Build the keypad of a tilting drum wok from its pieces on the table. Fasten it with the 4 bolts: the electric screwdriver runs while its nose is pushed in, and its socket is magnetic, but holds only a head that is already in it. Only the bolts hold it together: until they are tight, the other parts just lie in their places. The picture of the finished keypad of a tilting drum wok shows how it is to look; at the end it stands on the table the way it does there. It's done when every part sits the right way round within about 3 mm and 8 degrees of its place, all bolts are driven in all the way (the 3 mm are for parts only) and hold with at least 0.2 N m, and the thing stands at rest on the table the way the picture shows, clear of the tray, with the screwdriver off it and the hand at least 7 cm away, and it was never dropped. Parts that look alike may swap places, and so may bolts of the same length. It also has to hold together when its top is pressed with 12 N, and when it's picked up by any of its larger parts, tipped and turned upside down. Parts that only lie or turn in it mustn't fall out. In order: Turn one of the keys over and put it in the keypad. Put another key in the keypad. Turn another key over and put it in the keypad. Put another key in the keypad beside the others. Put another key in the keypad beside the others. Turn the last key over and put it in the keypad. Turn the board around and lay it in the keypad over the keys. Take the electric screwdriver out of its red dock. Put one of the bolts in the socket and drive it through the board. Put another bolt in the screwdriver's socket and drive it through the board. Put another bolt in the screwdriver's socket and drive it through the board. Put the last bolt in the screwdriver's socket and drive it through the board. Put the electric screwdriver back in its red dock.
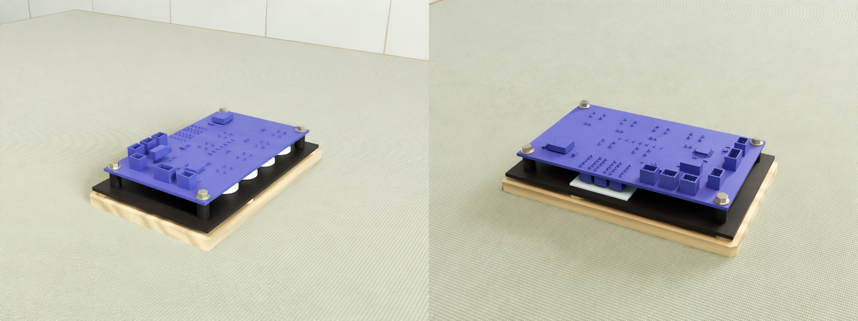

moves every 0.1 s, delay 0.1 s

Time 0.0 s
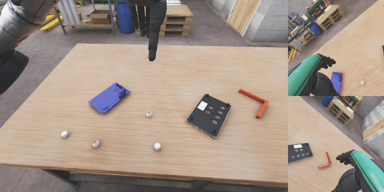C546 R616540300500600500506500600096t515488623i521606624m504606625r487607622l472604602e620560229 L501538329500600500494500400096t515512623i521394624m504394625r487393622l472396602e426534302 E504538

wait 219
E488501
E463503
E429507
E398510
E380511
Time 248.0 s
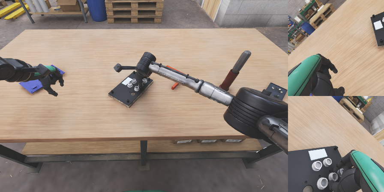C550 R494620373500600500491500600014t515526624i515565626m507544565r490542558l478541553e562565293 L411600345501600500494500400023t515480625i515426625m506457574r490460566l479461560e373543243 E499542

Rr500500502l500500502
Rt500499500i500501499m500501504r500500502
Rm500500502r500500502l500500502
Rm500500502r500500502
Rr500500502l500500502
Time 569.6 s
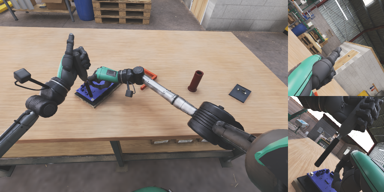C550 R446613358430572502428430502000t517542606i519552607m506545563r490543556l478542551e550584296 L459565349587485547549515414000t567405580i522458578m505463574r489464572l471456575e401586228 E482542

R533475508494507497500t502508494i502493495m500500502r500499503l501499503 L500492500
R541479504491510496500t501499499i500501499m500499508r500499504l501498507 L500497501
R546481501489512496500t501495501i499506501m500499507r500498508l500498505 L500498500
R549482499488513496500r500499504l500499503e557480495
R551482498488514495500t500495501i499505501m500500502l500500502
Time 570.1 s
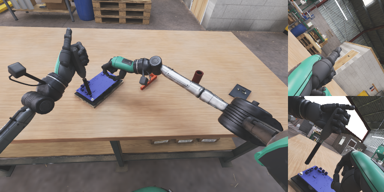C550 R466601361436576503426437524000t518540606i519555607m506544569r490541562l479539556e571579298 L459562349587485547549515414000t567405580i522458578m505463574r489464572l471456575e401587228 E482542

R552483497488514495500t500496500i500503500m500500502r500500502
R551484497488514495500i500502500m500500502l500500502
R550488497488515495500m500500502r500500502l500500502
R549494498489516495500m500500502r500500502
R548499500490516495500m500500502
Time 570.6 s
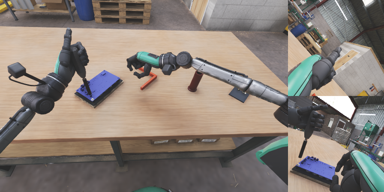C550 R493594360444583503432452555002t518535606i518559608m507544572r490541565l478539559e598562293 L459562349587485547549515414000t567405580i522458578m505463574r489464572l471456575e401587228 E482542

R547499501490516495500
R548499501490516495500
R550498499491516495500
R551498497491516494500
R551497498490516494500
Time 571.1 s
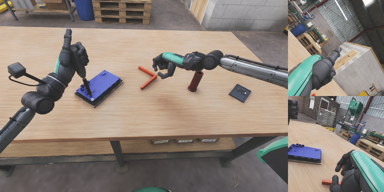C550 R519594360453588504449469580002t518535606i518559608m507544574r490541566l478539559e613547282 L459562349587485547549515414000t567405580i522458578m505463574r489464572l471456575e401587228 E482542

R551496500490516495500
R550497500491517495500
R550498499492517494500
R550501498493517494500
R551503498493517495500
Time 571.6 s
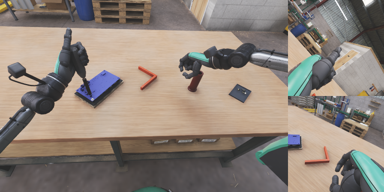C550 R546593360463593503474487596002t518535606i518559608m507544574r490541566l478539559e620533271 L459562349587485547549515414000t567405580i522458578m505463574r489464572l471456575e401587228 E482542

R551505498494517495500e505486483
R551504499494518494500
R549503499495518494500
R549505498494518494500
R549503499495518494500
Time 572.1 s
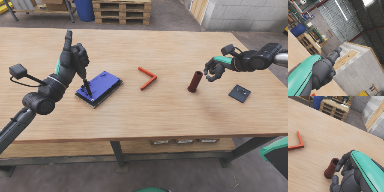C549 R573597360473596503505498600002t518535606i518559608m507544574r490541566l478539559e623526262 L459563349587485547549515414000t567405580i522458578m505463574r489464572l471456575e400586228 E482542

R549503499495518494500
R550505499495518494500
R549507498495518494500
R550510499496518494500
R551513500497518494500
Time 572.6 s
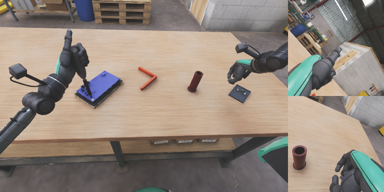C549 R599599359483599502538505593002t518535606i518559608m507544574r490541566l478539559e623522259 L459563349587485547549515414000t567405580i522458578m505463574r489464572l471456575e401586228 E482542

R552517500497518494500
R551519500498519494500
R549520500498519494500
R546520500498518494500
R543517499499516494500
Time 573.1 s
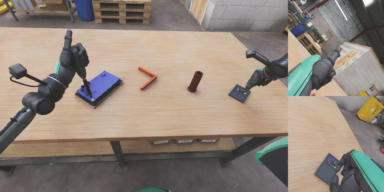C549 R626609360494600501566504575002t518535606i518559608m507544574r490541566l478539559e623525262 L459563349587485547549515414000t567405580i522458578m505463574r489464572l471456575e401586228 E482542

R536513498499513495500 Lr500499496
R525509498499509497500
R514505500500505498500
hold
R501500500500501499500
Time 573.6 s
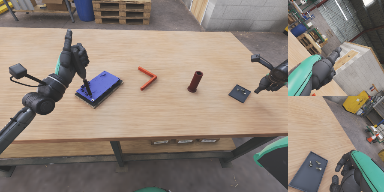C549 R641615359499600500579501562002t518535606i518559608m507544574r490541566l478539559e622529266 L459563349587485547549515414000t567405580i522458578m505463574r489464571l471456575e401586228 E482542

hold
hold
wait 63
Rt500502497i499497505
Rt501505493i499493513
Rt502509482i499490515
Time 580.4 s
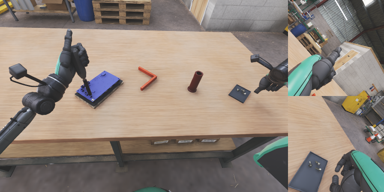C549 R641615359500600500579500561000t518536605i518558611m507544574r490541566l478539559e622530266 L459563349587485547549515414000t567405580i522458578m505463574r489464571l471456575e401586228 E482542

Rt503507480i500492510l500499500
Rt502505484i500493503
Rt501501491
Rt501501496
Rt500500497
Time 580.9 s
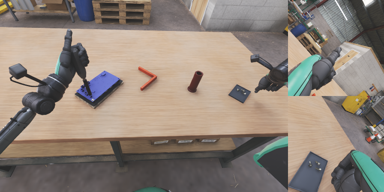C549 R641615359500600500579500561000t521544582i517549625m507544574r490541566l478539559e622530266 L459563349587485547549515414000t567405580i522458578m505463574r489464571l471456575e401586228 E482542

Rl499500500
Rt500500499
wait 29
R500501501
R500504504
R501509510
R503516518
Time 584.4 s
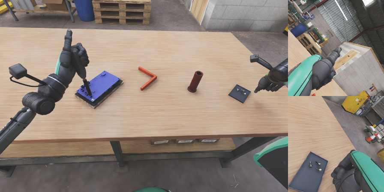C549 R641615360500600500579500561000t521544580i517548625m507544574r490541566l478539559e622530267 L459563349587485547549515414000t567405580i522458578m505463574r489464571l471456575e401586228 E482542

R504520522
R502518519
R500514512
R499511505
R499508501
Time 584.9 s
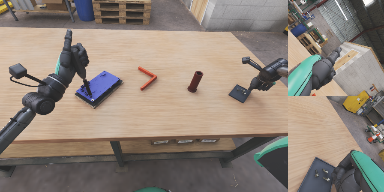C550 R642624369500600499579501561000t521544580i517548625m507544574r490541566l478539559e618541275 L459563349587485547549515414000t567405580i522458578m505463574r489464571l471456575e401586228 E482542

R500504499
R499502499
R497501498
R495500496
R494500495
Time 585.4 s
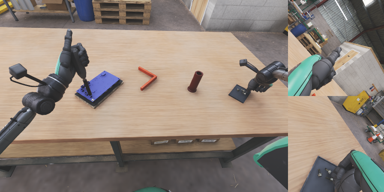C549 R641627369500600500579500561000t521544580i517548625m507544574r490541566l478539559e618542276 L459563349587485547549515414000t567405580i522458578m505463574r489464571l471456575e401586228 E482542

R495499495
R495499496
R494499496
R493500496
R494499496
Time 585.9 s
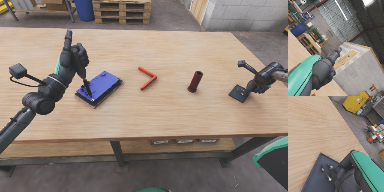C549 R638627367500600500579500561000t521544580i517548625m507544574r490541566l478539559e619540274 L459563349587485547549515414000t567405580i522458578m505463574r489464571l471456575e401586228 E482542

R494499496
R495499497
R496499498
R498496498
R501491499
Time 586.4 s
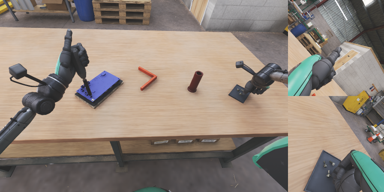C549 R635626365500600500579500561000t521544580i517548625m507544574r490541566l478539559e619539273 L459563349587485547549515414000t567405580i522458578m505463574r489464571l471456575e401586228 E482542

R504485498
R509477492
R512474487
R512479487
R508487491
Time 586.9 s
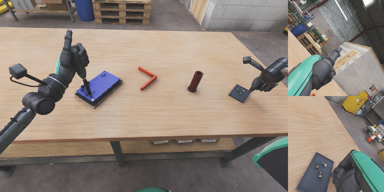C549 R638618362500600500579500561000t521544580i517548625m507544574r490541566l478539559e621533269 L459563349587485547549515414000t567405580i522458578m505463574r489464571l471456575e401586228 E482542

R503494495
hold
hold
hold
hold
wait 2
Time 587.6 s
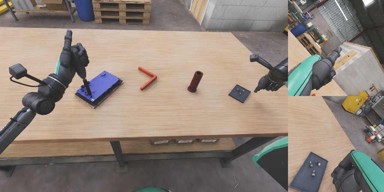C549 R640614360500600500579500561000t521544580i517548625m507544574r490541566l478539559e622530267 L459563349587485547549515414000t567405580i522458578m505463574r489464571l471456575e401586228 E482542

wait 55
Rt500500506i499507502
Rt498493527i497525504
Rt496470542i498541503l501500500
Rt495452536i499548498
Rt496451517i500537495
Rt498471502
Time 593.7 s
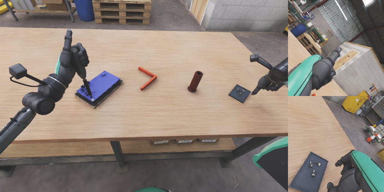C549 R640614360500600500579500561044t516510625i515593627m507544574r490541566l478539559e622530267 L459563349587485547549515414000t567405580i522458578m505463574r489464571l471456575e401586228 E482542

Rt499487498
Rt500495499
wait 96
Rt500508501i500496501
R501500500t500514501i500490501
Rt500515499i500489500
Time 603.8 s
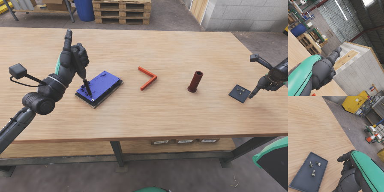C549 R640614360500600500579500561068t515490623i515602625m507544574r490541566l478538560e622530267 L459563349587485547549515414000t567405580i522458578m505463574r489464571l471456575e401586228 E482542

R501500501500502500500t500512494
R500499501500503500500t500511488i500492491
R499499501500504500500t501511484i501489483
R499500500500504500500t501510488i501489484
R499500500500505500500t501512493i501490490
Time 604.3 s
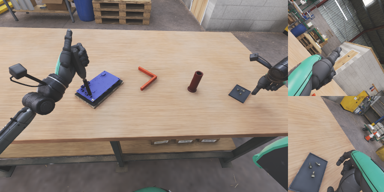C549 R640614360500600500581500558036t516512613i515583618m507544574r490541566l478538560e622530267 L459563349587485547549515414000t567405580i522458578m505463574r489464571l471456575e401586228 E482542

R499500501501505500500t500510498i501490497
R499500501500505500500t501512499i501490499
R498500500500505500500i502488500
R498500500500505500500i501490500
R498500500500504500500i500495500
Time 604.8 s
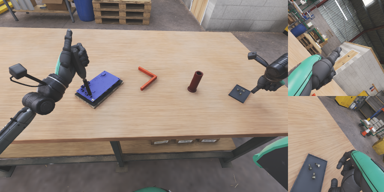C549 R640615361500600500586500551012t517528606i517567608m507544574r490541566l478538560e621532269 L459563349587485547549515414000t567405580i522458578m505463574r489464571l471456575e401586228 E482542

R498499501500505500500t500504500i500497500
R498499501500506500500t500497499i501496498l501501500
R497501501500509500500t500504497i502489495m500500498r500500498l501501498
R496501502500512500500t501511494i503485492m500500497r500500497l501500497
R495501503500515500500m500500497l501500497
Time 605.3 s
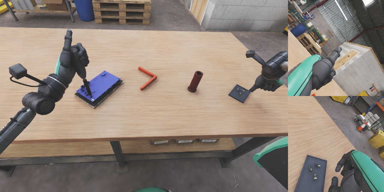C549 R639615361500600500591500541005t518530605i519557606m507544574r490541566l479539559e620535271 L459563349587485547549515414000t567405580i522458578m505463574r489464571l471456575e401586228 E482542

R495502503500517500500t500495503i499508505m499500500r500499500l501500500
R494503502500519500500t499497502i498510505m500500502r500500502l500500502
R494503502500519500500m500500502
R494504502500519500500t500500501m500500502r500500502
R494504503500520499500l500500501
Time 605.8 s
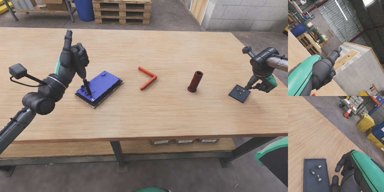C549 R636616362499600500599501511002t517534605i518559607m506544573r490540565l479539559e617542277 L459563349587485547549515414000t567405580i522458578m505463574r489464571l471456575e401586228 E482542

R494504503499520499500
R494504503499519500500t500500501
R495505503500519500500
R495506503500518500500
R496509502500515500500
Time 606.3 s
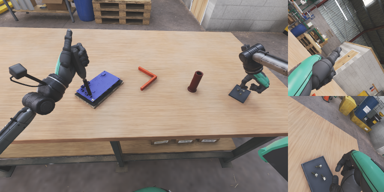C549 R633618364500600500597500475003t518534606i518560608m506544574r490540566l479539559e609550287 L459563349587485547549515414000t567405580i522458578m505463574r489464571l471456575e401586228 E482542

R497512501500511500500e488506513
R499514500500506499500
R499513501
R500508500500501500500
R500505499
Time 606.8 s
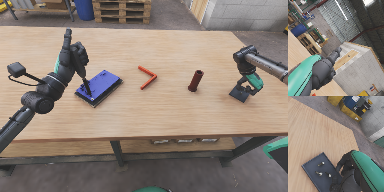C550 R631624365500600500591500459002t518534607i518560608m506544574r490540566l479539559e603554292 L459562349587485547549515414000t567405580i522458578m505463574r489464571l471456575e401587228 E482542

hold
hold
hold
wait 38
R500500501
R502501502500501500500
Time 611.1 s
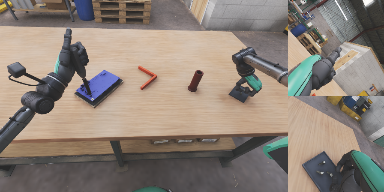C550 R631625365500600500591500459002t518534607i518560608m506544574r490540566l479539559e602554293 L459562349587485547549515414000t567405580i522458578m505463574r489464571l471456575e401587228 E482542

R504503505500503500500
R506506507500505500500
R505508506500505500500
R502509502
R501509500
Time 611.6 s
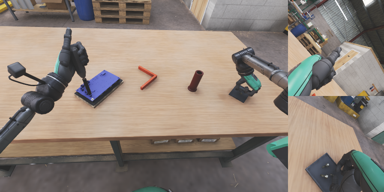C550 R633628367499600499588500453002t518534607i518560608m506544574r490540566l479539559e595556298 L459562349587485547549515414000t567405580i522458578m505463574r489464571l471456575e401587228 E482542

R501507499
R500504500
hold
hold
hold
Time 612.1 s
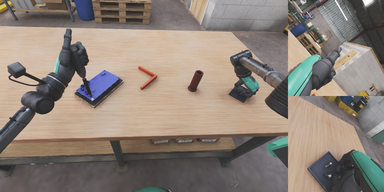C550 R634631368500600500588500453002t518534607i518560607m506544574r490540566l479539559e593558300 L459562349587485547549515414000t567405580i522458578m505463574r489464571l471456575e401587228 E482542

hold
Ri500500501
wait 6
Rt500502500i500498501
Rt500501499i500499499
R500502500t501505498i501495498m500500498r500500498l500500499
Rt501508496i502493496m500500497r500500497l501500497
R500500500t501508496i501493497m500500497
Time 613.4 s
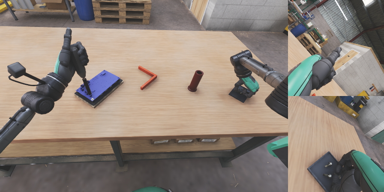C550 R634631367500600500588500453000t518536606i519557607m506544573r490540566l479539559e593558300 L459562349587485547549515414000t567405580i522458578m505463574r489464571l471456575e401587228 E482542

R500500499t500504498i500496499m500500497r500500497l501501497
Rm500500497r500500497l501500497
R500501499t500505498i501495498m500500497
Rt500507497i501493497m500500497r500500497l500500498
R500501500t501508496m500500497r500501498l500501499
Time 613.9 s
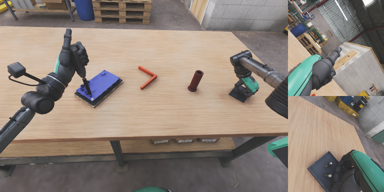C550 R634631367500600500588500453000t518539605i519554606m506544568r490540561l479539555e593558299 L459562349587485547549515414000t567405580i522458578m505463574r489464571l471456575e401587228 E482542

Ri502492496
Rt501509495i502491495l500501499
Rm500501499r499501499l500501499
Rt501510495i500490494
Rt501511495r500501499
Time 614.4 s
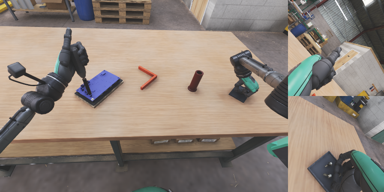C550 R634631367500600500588500453000t518539605i522554607m506544565r490541559l479541553e593558300 L459562349587485547549515414000t567405580i522458578m505463574r489464571l471456575e401587228 E482542

Rt502512494i499489493r500501499
Rm500500499r500501498l500500499
R500501499t503513493i502488493l500501499e496512497
Ri501487492
Rt503513492m500500499r500501499
